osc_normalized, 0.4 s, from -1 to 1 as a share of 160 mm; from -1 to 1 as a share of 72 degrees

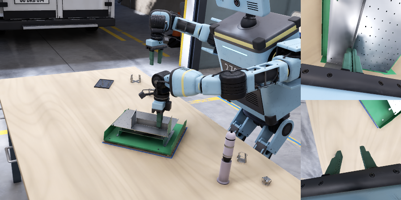R 380 -333 1031, 0 1 -100, 96 26 0, 45. L 531 6 856, 0 1 -100, -71 -70 0, 0. Base. Camera 1233 1178 1546, -45 -81 -39, -89 46 6

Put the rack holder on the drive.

[0.000, 0.000, 0.000, 0.000, 0.000, 0.000, 0.18, 0.002, -0.002, -0.019, 0.000, 0.000, 0.000, 1.00, 0.000, 0.000, 0.000]
